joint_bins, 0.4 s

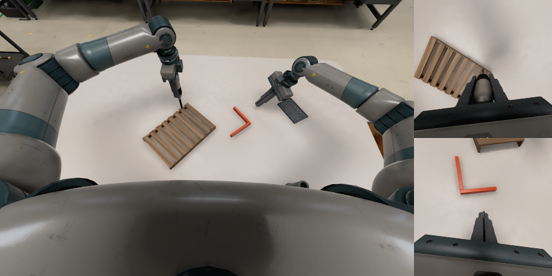R joints 55 48 -70 87 -93 68 -79, 623 -262 57, 1 40 -92, 93 32 15, 2. L joints 70 33 -77 100 -106 95 -27, 605 151 161, 0 0 -100, 100 -3 0, 36. Torso joints 765. Base. Camera 116 0 708, 42 1 -91, 2 -100 0

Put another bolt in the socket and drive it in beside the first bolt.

114 111 139 129 143 105 147 9 128 128 128 128 128 128 128 1 128 128 128 128
